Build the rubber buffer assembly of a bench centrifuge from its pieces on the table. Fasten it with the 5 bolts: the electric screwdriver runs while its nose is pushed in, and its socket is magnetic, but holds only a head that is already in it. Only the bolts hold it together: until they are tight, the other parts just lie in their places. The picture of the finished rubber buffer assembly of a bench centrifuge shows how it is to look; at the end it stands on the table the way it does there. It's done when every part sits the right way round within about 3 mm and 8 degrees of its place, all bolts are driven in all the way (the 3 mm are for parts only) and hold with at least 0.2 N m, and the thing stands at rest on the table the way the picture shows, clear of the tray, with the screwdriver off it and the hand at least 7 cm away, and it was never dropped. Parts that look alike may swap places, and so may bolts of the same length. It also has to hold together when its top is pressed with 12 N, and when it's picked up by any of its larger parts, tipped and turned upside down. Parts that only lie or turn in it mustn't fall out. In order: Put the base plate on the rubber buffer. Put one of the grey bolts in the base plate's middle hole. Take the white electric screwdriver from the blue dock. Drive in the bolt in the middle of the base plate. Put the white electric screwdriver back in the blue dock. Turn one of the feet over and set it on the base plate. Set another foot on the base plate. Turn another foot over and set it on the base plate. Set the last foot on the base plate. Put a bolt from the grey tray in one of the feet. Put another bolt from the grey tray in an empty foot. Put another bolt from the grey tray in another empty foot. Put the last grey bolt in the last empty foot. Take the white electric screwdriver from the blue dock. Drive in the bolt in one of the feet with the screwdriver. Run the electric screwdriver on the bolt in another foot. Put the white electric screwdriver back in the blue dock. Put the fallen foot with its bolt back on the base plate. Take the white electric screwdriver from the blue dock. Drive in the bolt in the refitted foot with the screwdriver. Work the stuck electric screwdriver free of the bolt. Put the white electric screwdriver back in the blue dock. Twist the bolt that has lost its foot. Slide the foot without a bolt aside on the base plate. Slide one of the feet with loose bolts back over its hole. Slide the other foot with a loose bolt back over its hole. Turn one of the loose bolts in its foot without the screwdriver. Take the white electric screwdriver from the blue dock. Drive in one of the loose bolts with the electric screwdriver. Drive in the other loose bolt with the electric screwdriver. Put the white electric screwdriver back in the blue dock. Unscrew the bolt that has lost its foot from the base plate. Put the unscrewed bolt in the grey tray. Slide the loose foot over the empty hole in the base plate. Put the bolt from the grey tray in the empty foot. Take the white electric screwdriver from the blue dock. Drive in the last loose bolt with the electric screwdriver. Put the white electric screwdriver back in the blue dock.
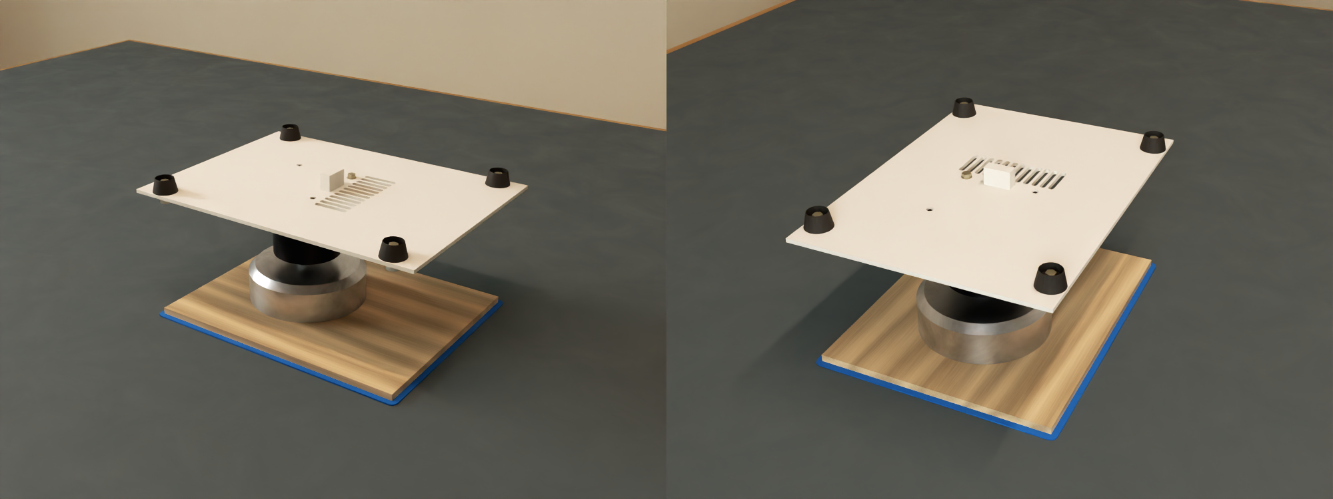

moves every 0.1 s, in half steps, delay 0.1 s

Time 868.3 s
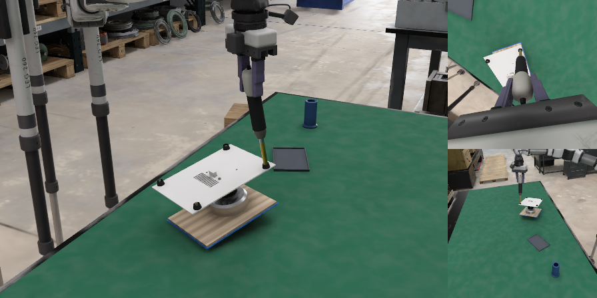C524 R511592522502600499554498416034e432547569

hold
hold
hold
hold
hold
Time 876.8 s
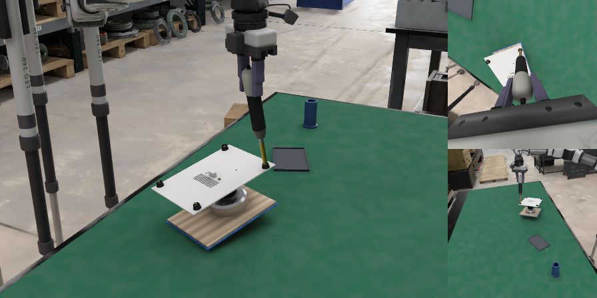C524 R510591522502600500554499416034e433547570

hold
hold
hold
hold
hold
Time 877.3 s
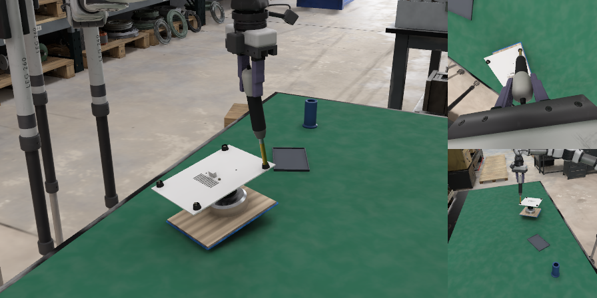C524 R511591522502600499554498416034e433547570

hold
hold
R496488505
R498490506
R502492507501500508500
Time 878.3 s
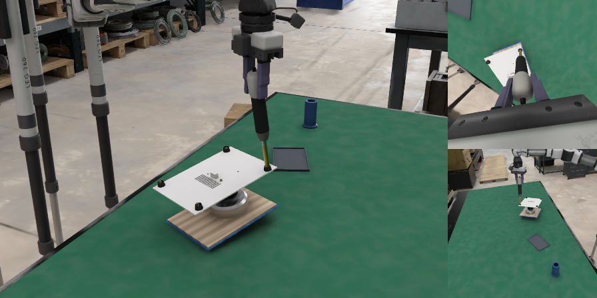C524 R514593523498600498554500416034e439548572

R510498513497500510500
R512498514499500512500
R512500514499500512500
R512500511498500513500
R510500510498498513500
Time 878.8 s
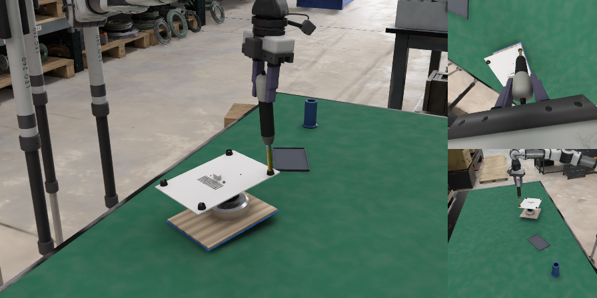C524 R518596525493600495554500416034e446549575

R510500510499498512500
R507500510499500512500
R506498512497500510500
R504498511497500510500
R504498508
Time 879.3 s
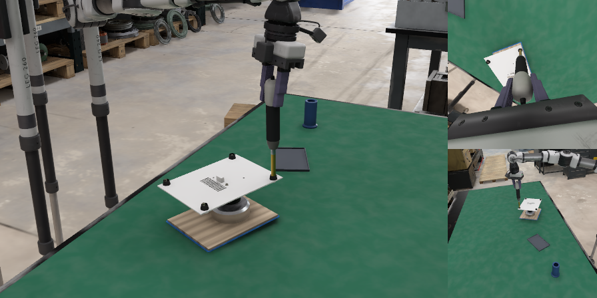C524 R521599527488599493555501416034e452551579

R502496507500500510500
R501496508
R501496508498500509500
R498494509
R497492508
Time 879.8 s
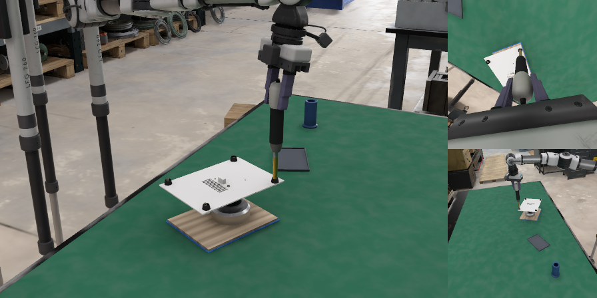C524 R524601528485598492554501416034e457553582

R494492505
R494492505
R494494505
hold
hold
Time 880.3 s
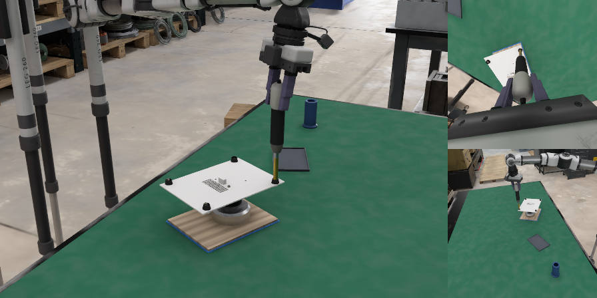C524 R524601528484598491554501416034e457553582

hold
hold
hold
hold
hold
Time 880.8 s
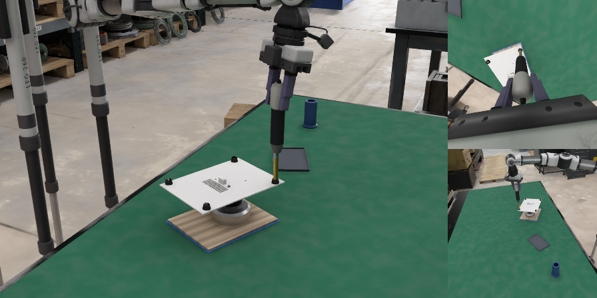C524 R524601528484598491554501416034e457553582

hold
hold
R495494504
hold
hold
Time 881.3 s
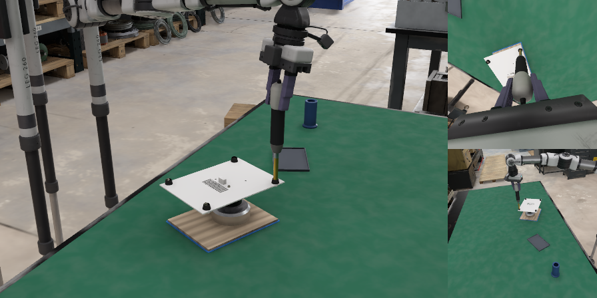C524 R524601528484598491554501416034e458554583

hold
hold
hold
hold
hold
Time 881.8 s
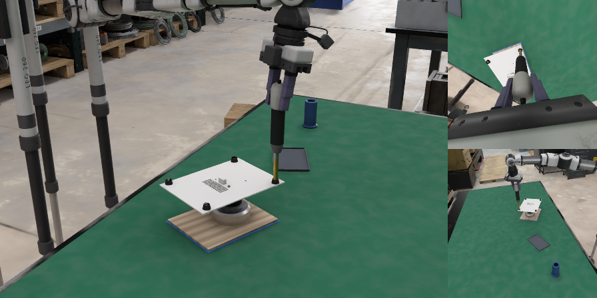C524 R524601528484598491554501416034e458554583

R494494505
hold
hold
hold
hold
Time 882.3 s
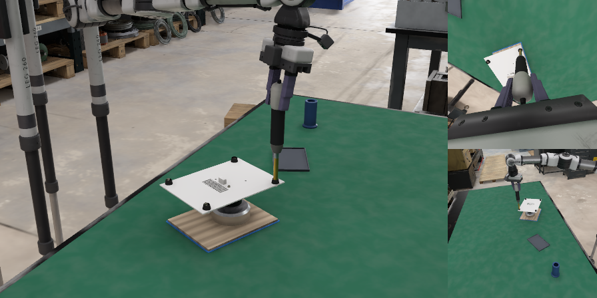C524 R524601528484598491554501416034e457553583

hold
hold
hold
hold
hold
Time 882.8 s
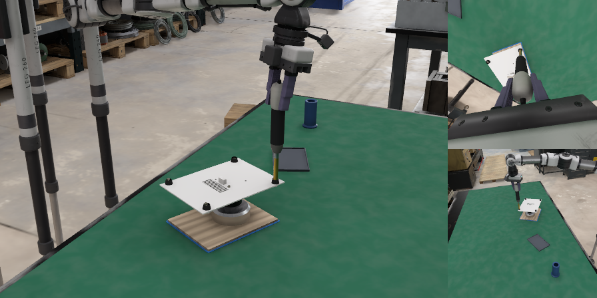C524 R524601528484598491554501416034e457553582

hold
hold
hold
hold
hold
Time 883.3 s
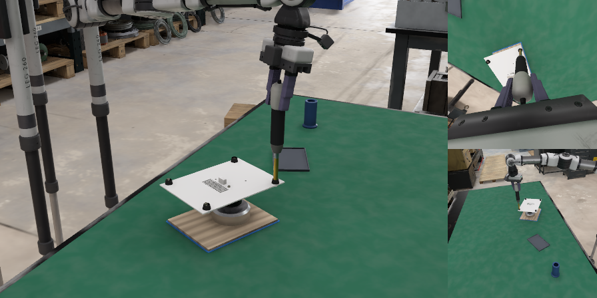C524 R524601528484598491554501416034e457553583

hold
hold
hold
hold
hold
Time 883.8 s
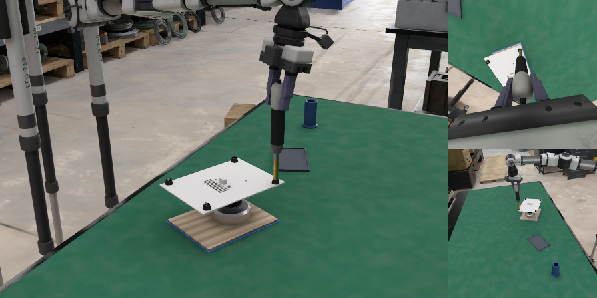C524 R524601528484598491554501416034e457553583

hold
hold
hold
hold
hold
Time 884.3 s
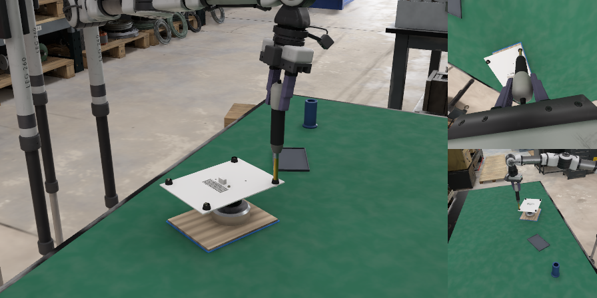C524 R524601528484598491554501416034e457553583

hold
hold
hold
hold
hold
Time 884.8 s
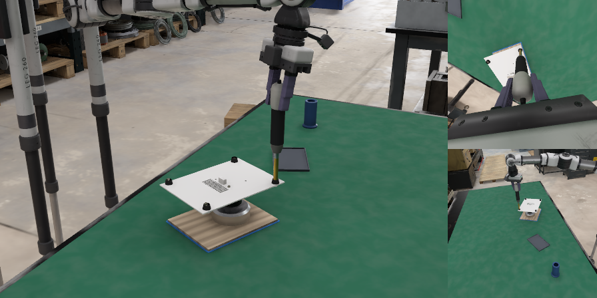C524 R524601528484598491554501416034e457553583

hold
hold
hold
hold
hold
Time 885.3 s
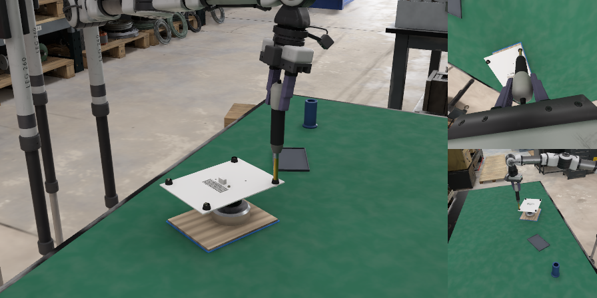C524 R524601528484598491554501416034e457553583

hold
hold
hold
hold
hold
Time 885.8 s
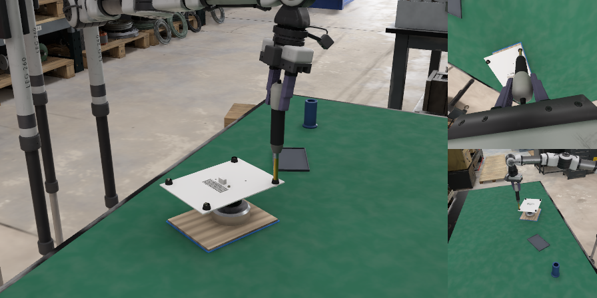C524 R524601528484598491554501416034e457553583

hold
hold
hold
hold
hold
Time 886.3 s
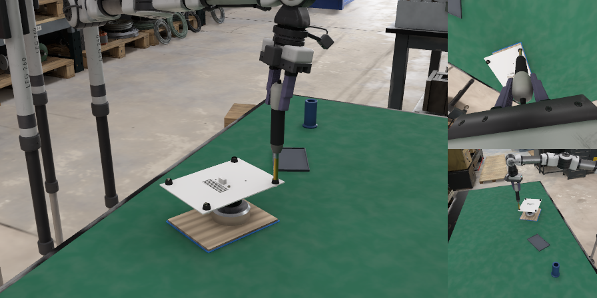C524 R524601528484598491554501416034e457553583

hold
hold
hold
hold
hold
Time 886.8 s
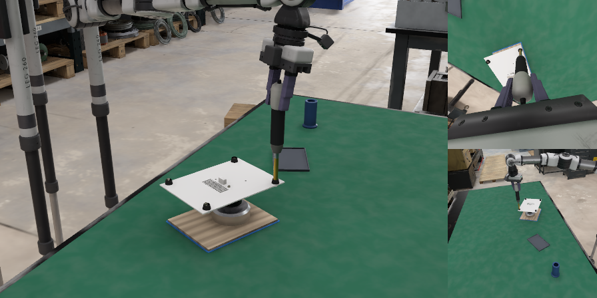C524 R524601528484598491554501416034e457553582

hold
hold
hold
hold
hold
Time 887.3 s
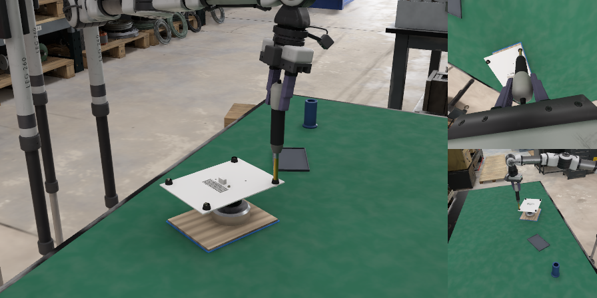C524 R524601528484598491554501416034e457553583

hold
hold
hold
hold
hold
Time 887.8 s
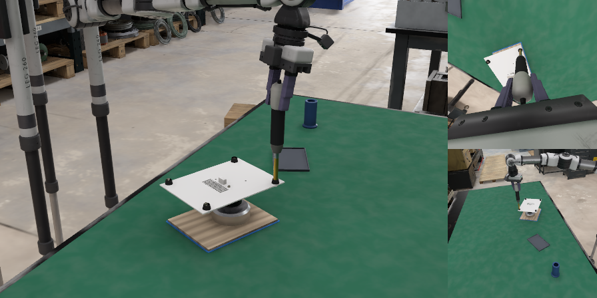C524 R524601528484598491554501416034e457553583

hold
hold
hold
hold
hold
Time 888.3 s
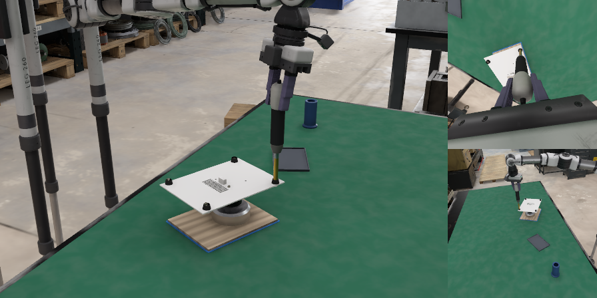C524 R524601528484598491554501416034e457553583

hold
hold
hold
hold
hold
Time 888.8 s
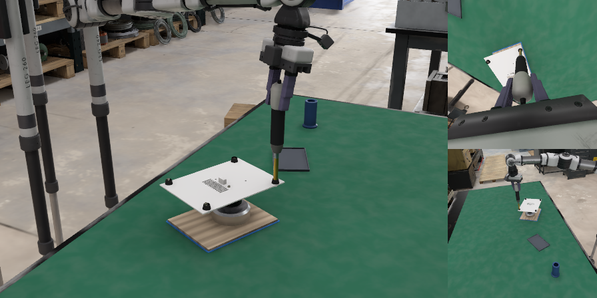C524 R524601528484598491554501416034e457553583

hold
hold
hold
hold
hold
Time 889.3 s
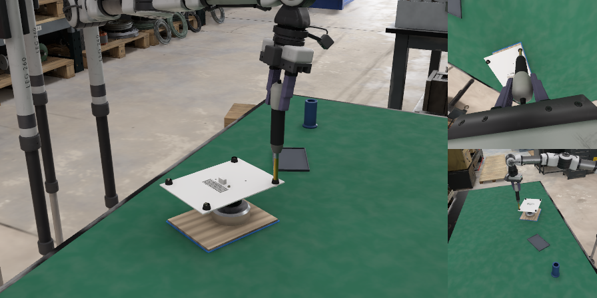C524 R524601528484598491554501416034e457553583

hold
hold
R495496504
R496498502502500501500
R496498505
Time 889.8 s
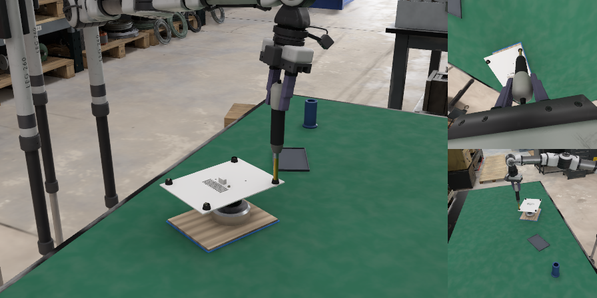C524 R524601528484598491554501416034e457553583

hold
R498498503
R498498503502500501500
hold
hold
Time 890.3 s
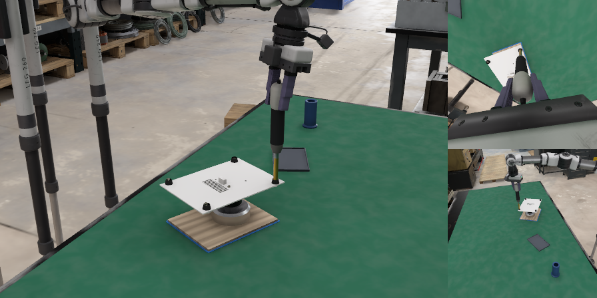C524 R524601528485598491554501416034e456553582

hold
hold
hold
hold
hold
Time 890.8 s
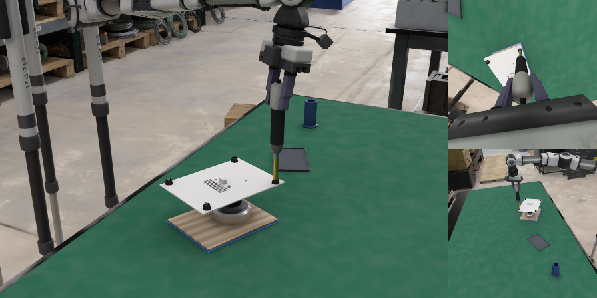C524 R524601528485598491554501416034e456553582

hold
hold
hold
hold
hold
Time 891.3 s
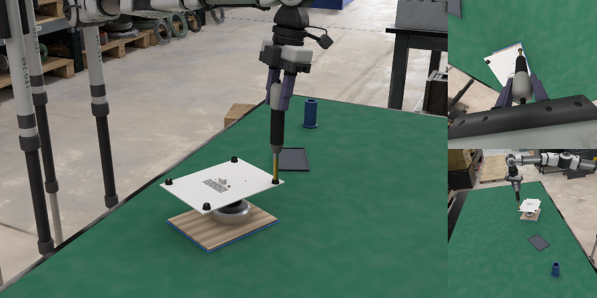C524 R524601528485598491554501416034e456553582

hold
hold
hold
hold
hold
